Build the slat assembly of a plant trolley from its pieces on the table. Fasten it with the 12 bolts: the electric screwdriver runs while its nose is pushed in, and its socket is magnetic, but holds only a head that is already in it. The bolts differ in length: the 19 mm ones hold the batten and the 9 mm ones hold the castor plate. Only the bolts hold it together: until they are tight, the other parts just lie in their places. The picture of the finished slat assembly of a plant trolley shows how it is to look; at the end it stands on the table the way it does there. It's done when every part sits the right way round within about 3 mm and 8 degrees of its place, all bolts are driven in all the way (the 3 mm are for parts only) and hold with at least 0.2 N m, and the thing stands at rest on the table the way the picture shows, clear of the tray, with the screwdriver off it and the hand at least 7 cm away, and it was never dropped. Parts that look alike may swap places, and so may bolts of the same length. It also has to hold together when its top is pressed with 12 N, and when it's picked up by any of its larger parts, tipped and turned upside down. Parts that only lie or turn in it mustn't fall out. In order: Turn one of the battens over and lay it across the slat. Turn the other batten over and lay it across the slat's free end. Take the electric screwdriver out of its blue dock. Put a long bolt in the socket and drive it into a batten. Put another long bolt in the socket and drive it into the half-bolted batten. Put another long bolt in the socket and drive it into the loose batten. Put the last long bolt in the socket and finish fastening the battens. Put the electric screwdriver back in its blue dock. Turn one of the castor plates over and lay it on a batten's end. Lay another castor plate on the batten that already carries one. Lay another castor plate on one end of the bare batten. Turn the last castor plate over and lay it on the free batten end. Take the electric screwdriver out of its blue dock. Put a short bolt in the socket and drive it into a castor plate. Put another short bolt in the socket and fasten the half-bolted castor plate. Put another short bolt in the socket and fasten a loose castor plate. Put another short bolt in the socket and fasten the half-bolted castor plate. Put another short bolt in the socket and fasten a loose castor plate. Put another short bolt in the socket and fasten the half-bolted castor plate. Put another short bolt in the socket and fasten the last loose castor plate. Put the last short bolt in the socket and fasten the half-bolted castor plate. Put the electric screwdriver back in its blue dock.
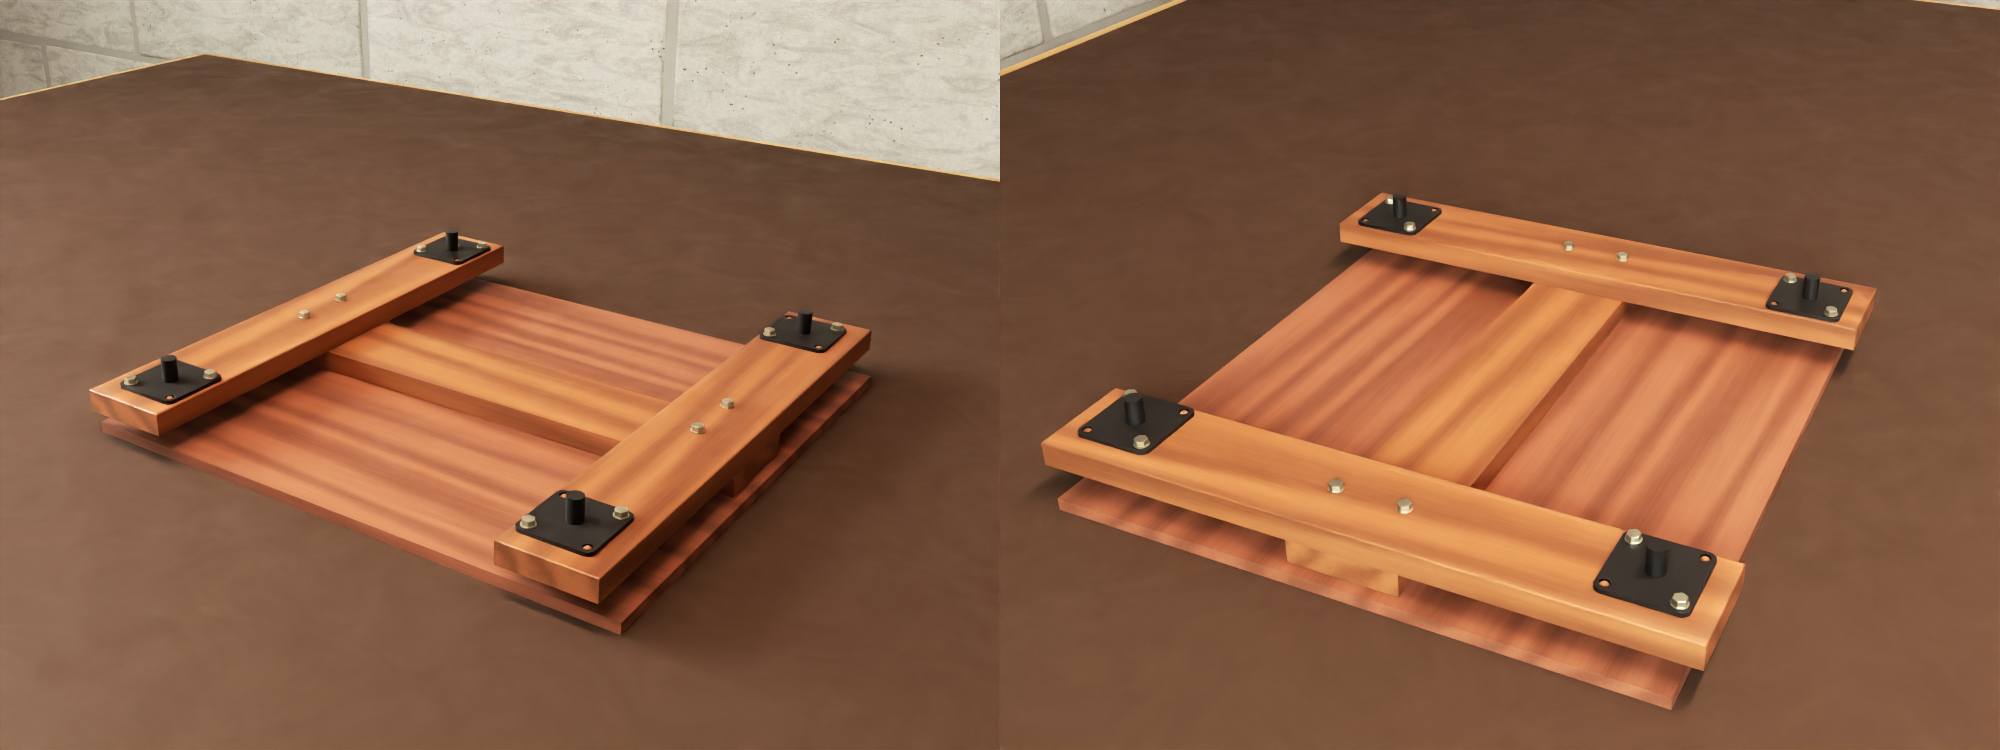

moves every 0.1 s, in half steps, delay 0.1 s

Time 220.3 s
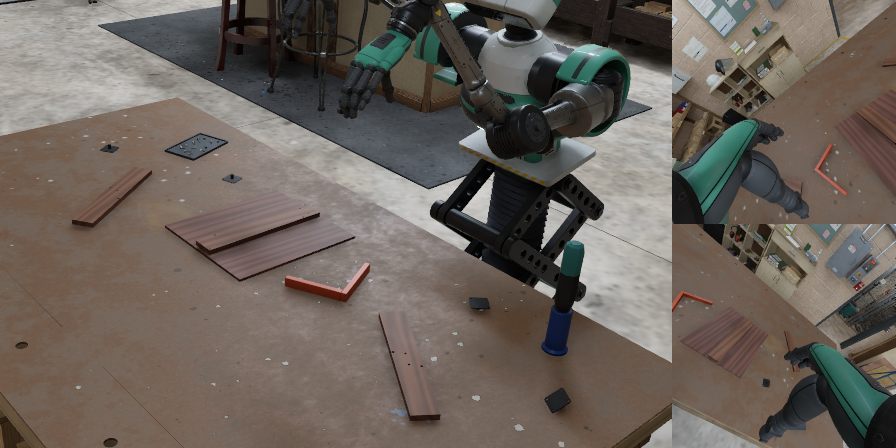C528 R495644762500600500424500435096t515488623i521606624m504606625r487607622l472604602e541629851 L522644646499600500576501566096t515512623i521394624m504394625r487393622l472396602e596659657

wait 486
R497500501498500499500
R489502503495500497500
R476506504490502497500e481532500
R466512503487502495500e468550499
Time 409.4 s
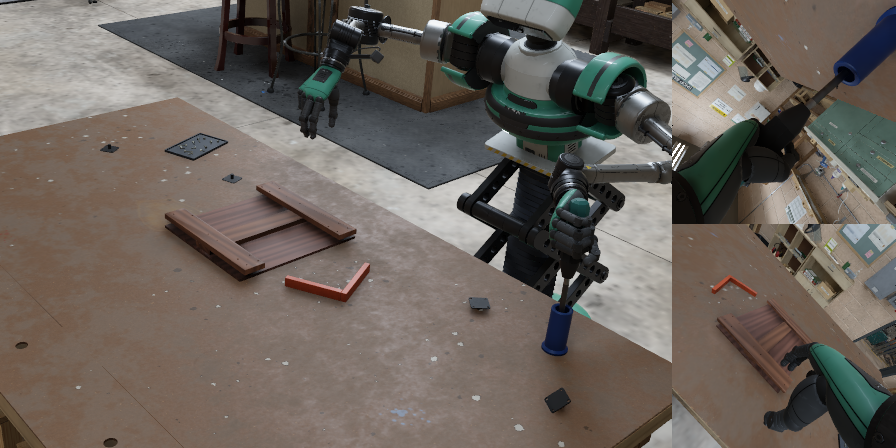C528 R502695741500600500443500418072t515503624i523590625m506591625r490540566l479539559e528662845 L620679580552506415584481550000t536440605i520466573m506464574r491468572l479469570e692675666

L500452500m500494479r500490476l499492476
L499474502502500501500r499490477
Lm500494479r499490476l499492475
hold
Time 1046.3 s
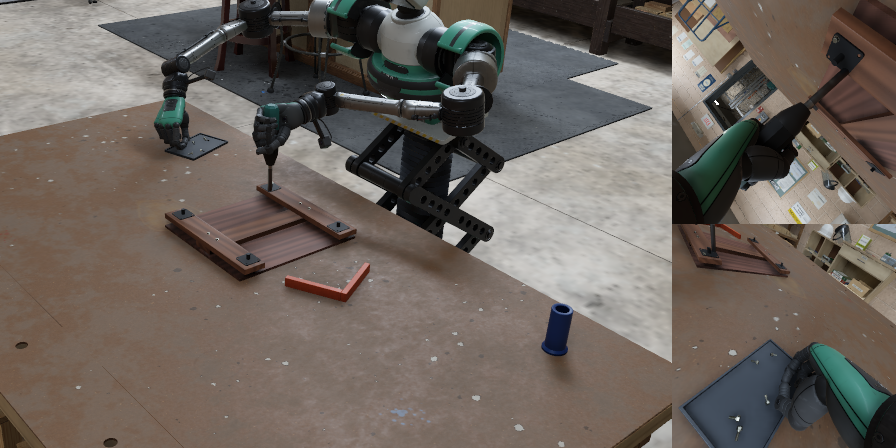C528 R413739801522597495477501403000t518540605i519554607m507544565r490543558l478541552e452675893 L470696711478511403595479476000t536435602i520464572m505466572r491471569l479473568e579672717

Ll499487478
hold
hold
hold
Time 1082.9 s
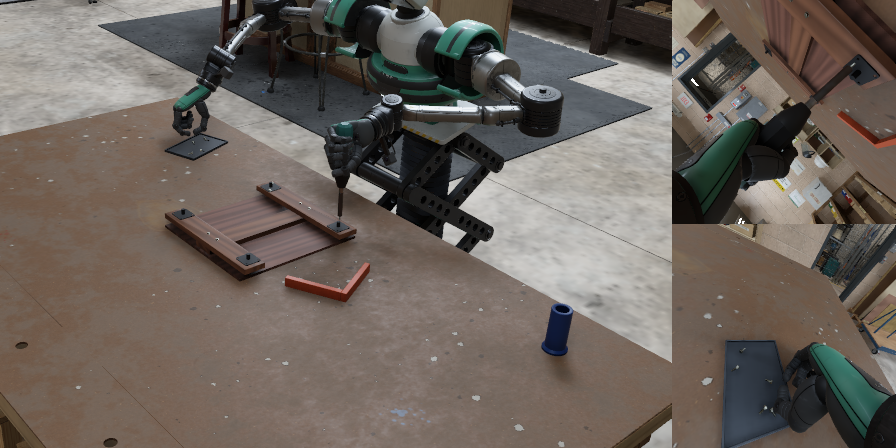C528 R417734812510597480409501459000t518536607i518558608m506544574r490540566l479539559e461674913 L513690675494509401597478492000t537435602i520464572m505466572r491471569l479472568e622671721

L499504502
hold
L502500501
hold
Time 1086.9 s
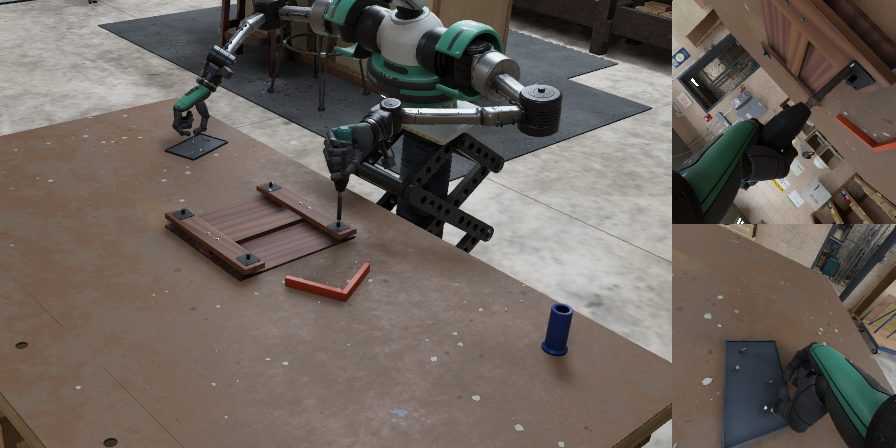C528 R416735812510597480409501459000t518536607i518558608m506544574r490540566l479539559e461674913 L512693675494510401597479492000t536434601i520464572m506466572r491471569l479472568e622671721

L501510503
L501512503
L500512500
L500510500
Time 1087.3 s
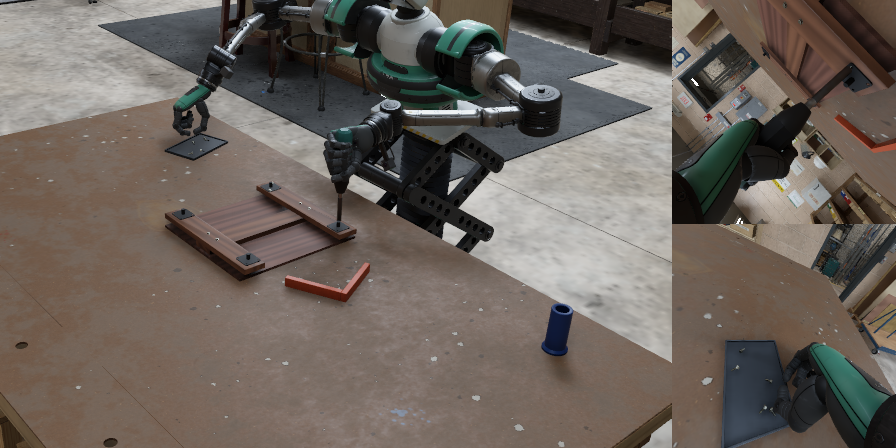C528 R417734812510597480409501459000t518536607i518558608m506544574r490540566l479539559e461674913 L513694675494510401597479492000t536435601i520465572m505466572r491471569l479472568e622671721

Lt498492496
hold
hold
hold
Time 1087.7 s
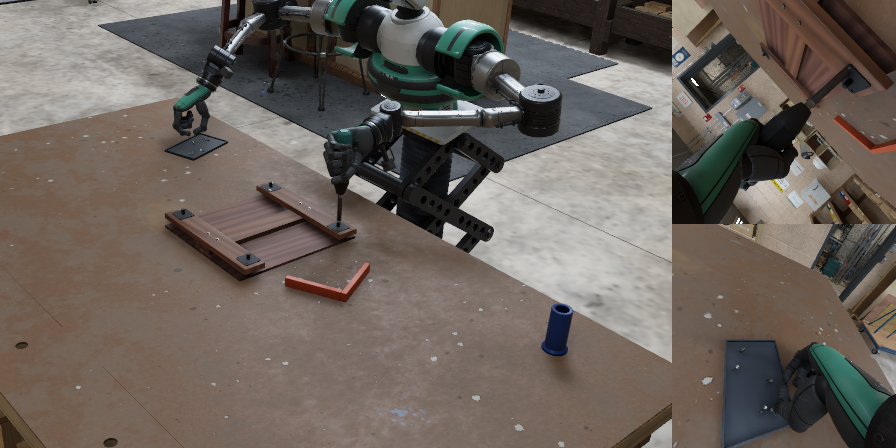C528 R417735812510597480409501459000t518536607i518558608m506544574r490540566l479539559e461674913 L513694675494510401597479492000t537435602i520465572m505466572r491471569l479472568e622671721

Le501520503
L501508503
L501510503
L499508502
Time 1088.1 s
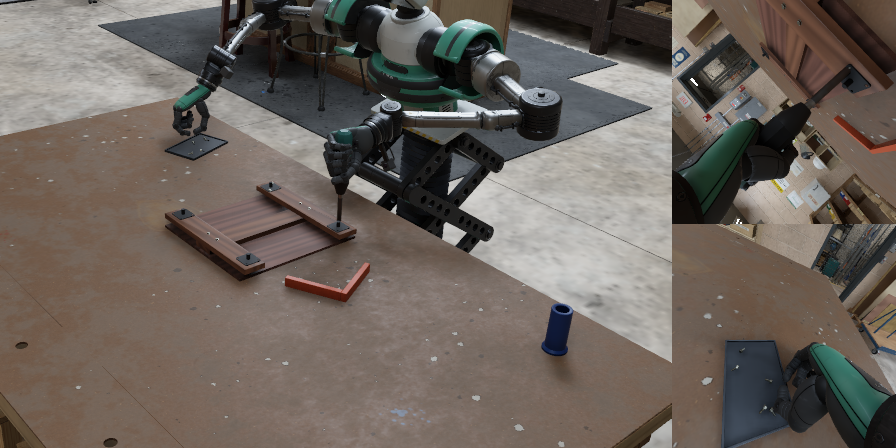C528 R417734812510597480409501459000t518536607i518558608m506544574r490540566l479539559e461674913 L513694675494510401597479492000t537435603i520464572m505466572r491471569l479473568e622674721

hold
L501510503t497491494
Lr499489480
hold
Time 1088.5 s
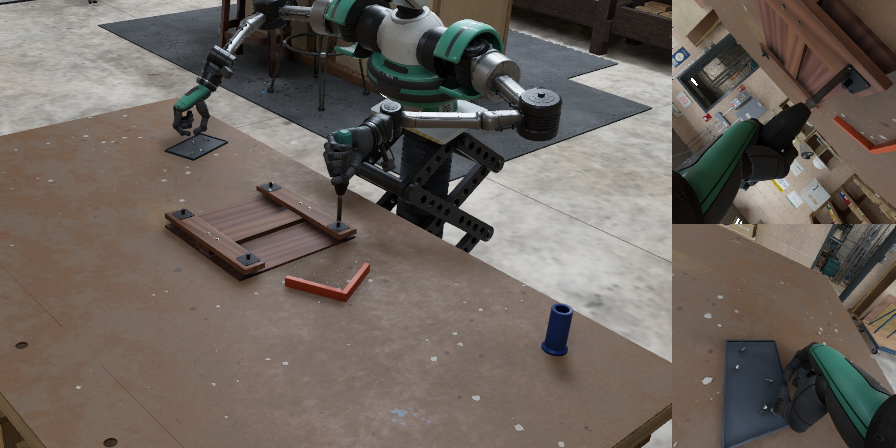C528 R417734812510597480409501459000t518536607i518558608m506544574r490540566l479539559e461674913 L513695675494510401597479492000t537435602i520465572m505466572r491471569l479472568e622674721

L499510502
hold
hold
hold
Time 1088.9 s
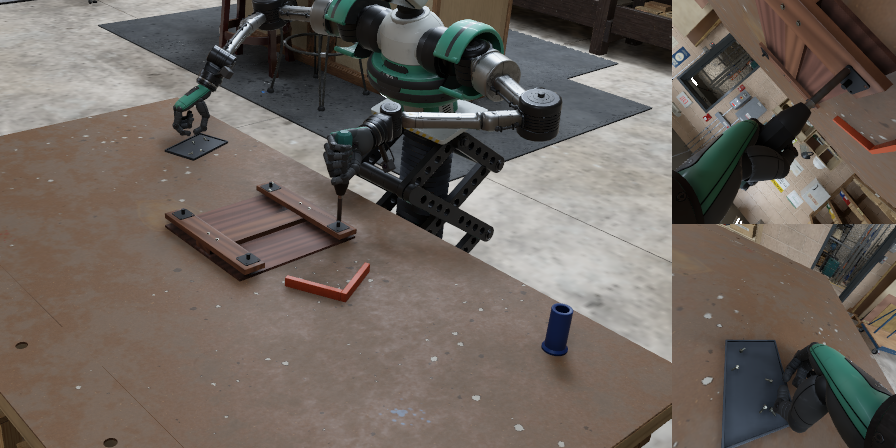C528 R417734812510597480409501459000t518536607i518558608m506544574r490540566l479539559e461674913 L513695675494510401597479492000t537435602i520465572m505466572r491471569l479472568e622674721

L501510503i501491479
hold
hold
L499510502
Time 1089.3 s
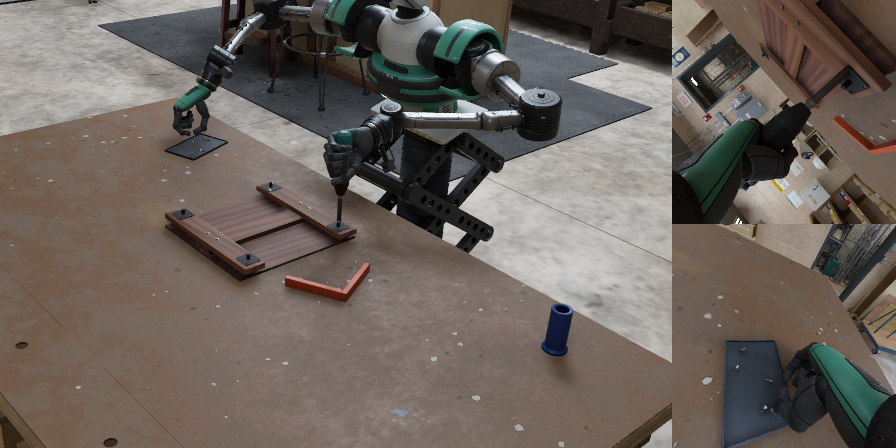C528 R417734812510597480409501459000t518536607i518558608m506544574r490540566l479539559e461674913 L513695675494510401597479492000t537435602i519464572m505466572r491471569l479472568e622674721

hold
hold
L501510503
hold
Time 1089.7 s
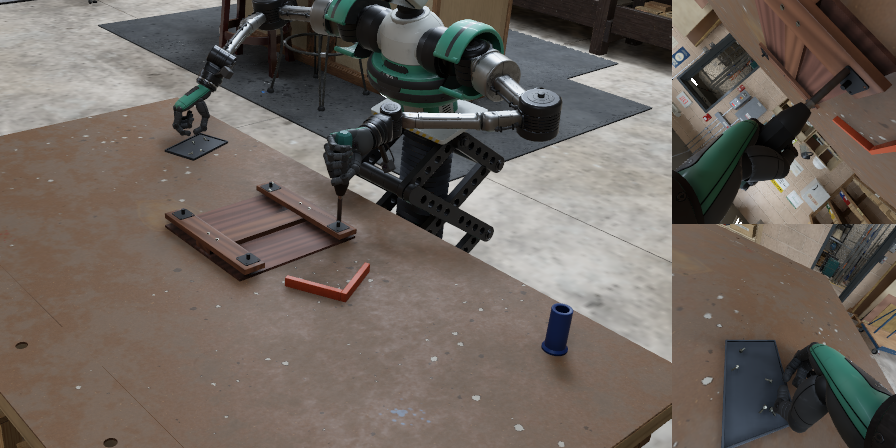C528 R417734812510597480409501459000t518536607i518558608m506544574r490540566l479539559e461674913 L513695675494510401597479492000t537435602i519464572m505466572r491471569l479472568e622674721

hold
L499510502
hold
hold
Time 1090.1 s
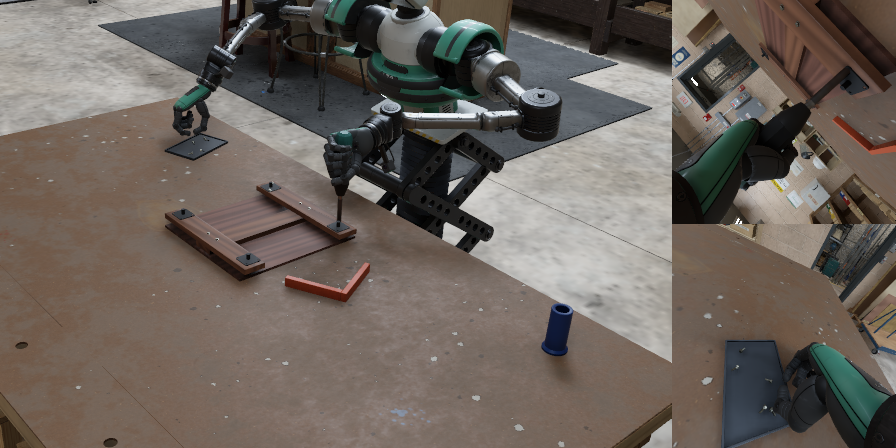C528 R417734812510597480409501459000t518536607i518558608m506544574r490540566l479539559e461674913 L513695675494510401597479492000t537435602i519464572m505466572r491471569l479472568e622674721

L501510503
hold
hold
R501502494 L499510502
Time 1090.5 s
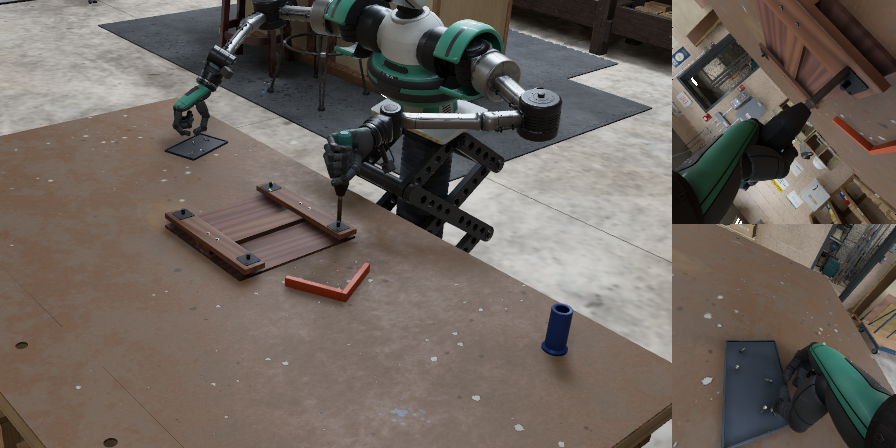C528 R417734812510597480409501459000t518536607i518558608m506544574r490540566l479539559e461674913 L513695675494510401597479492000t537435602i519464572m505466572r491471569l479472568e622674721

R507506485
R509508477 L499512502
R509508477500502500500 Li502491479
R506510483
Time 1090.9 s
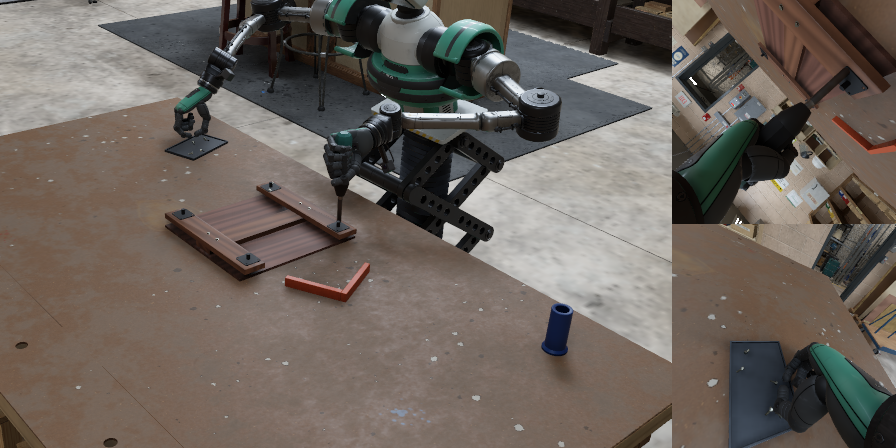C528 R418735810510597479409501459000t518536607i518558608m506544574r490540566l479539559e460675911 L513695675495510401598479493000t537435602i519465572m505466572r491471569l479473568e622674721

R503514490
R502516497
R501516498
R498512499
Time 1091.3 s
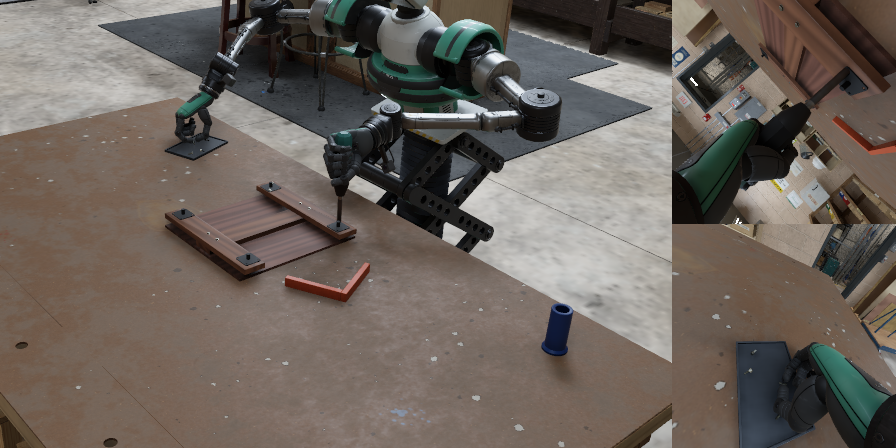C528 R419738807510597479408501460000t518536607i518558608m506544574r490540566l479539559e459676909 L513695675494511401597479492000t537435602i520465572m505466572r491471569l479472568e622674721

hold
Lt497491495
hold
Ri500501501
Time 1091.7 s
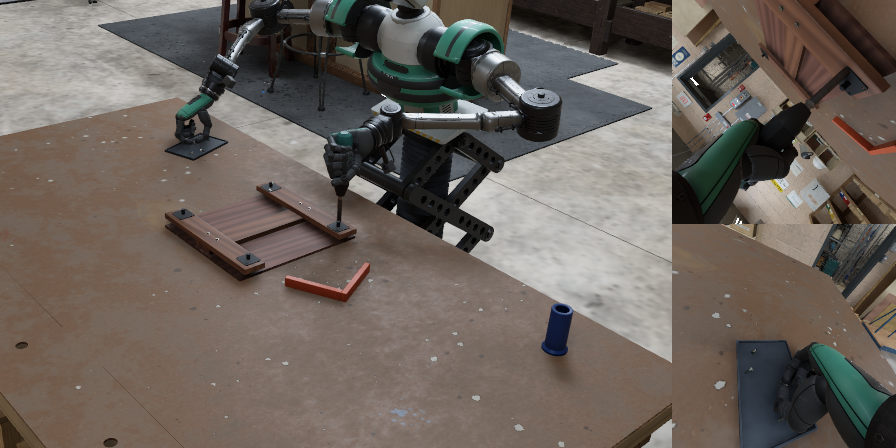C528 R419739807510597479408501460000t518537606i519557607m506544574r490540566l479539559e459676909 L513695675494510401598479492000t537435602i520464572m505466572r491471569l479472568e622674721

hold
hold
Rt499499501
Ri499502501
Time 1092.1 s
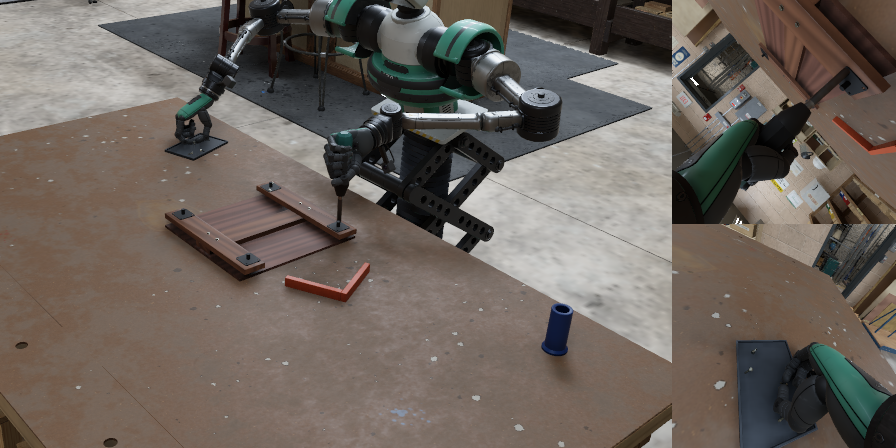C528 R419739807510597479408501460000t518537606i519557607m506544574r490540566l479539559e459676909 L513695675494510401598479492000t537435603i520464572m505466572r491471569l479472568e622674721

Rt499501501i500498501 Lt497491494
Rt499503501i500496501
Rt500503500
R500508500t500501500i500498500 Lt497491494
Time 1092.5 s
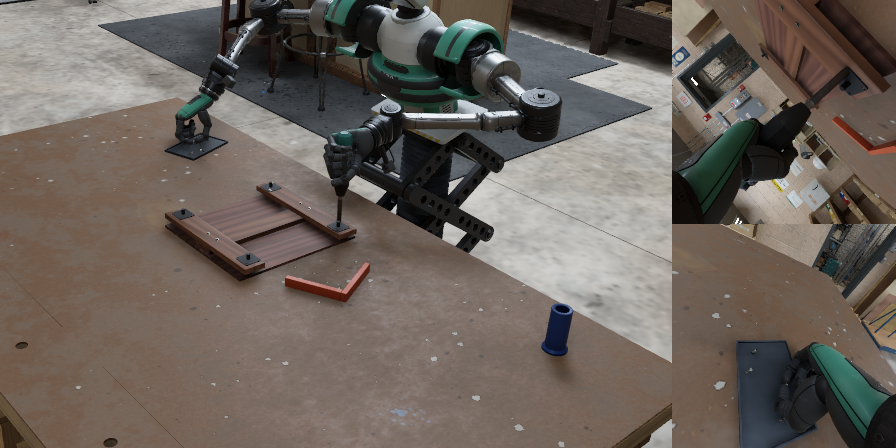C528 R418739807510597479408501460000t517538606i519556608m506544574r490540566l479539559e459676909 L513695675494510401598479492000t537435602i520464572m505466572r491471569l479472568e622674721

Rt500501499i500498499m500500499r500500499
Rt501503498i501497498m500500497r500500497l500500498
Rl501500497
Rm500500497r500500497
